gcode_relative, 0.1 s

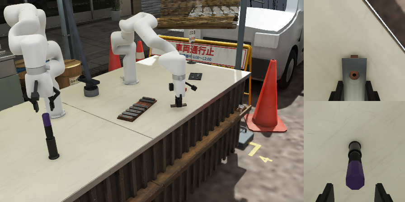R 435 -587 257, 0 0 -100, -68 -73 0, 54. L 622 146 50, 0 -1 -100, 73 -68 0, 26. Camera 1492 -1143 757, -58 70 -41, 78 63 -3

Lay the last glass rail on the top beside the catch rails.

T2 G91 G1 X-4.4 Y-1.6 Z6.3 A-0.1 B0.1 C-4.6 S0.0
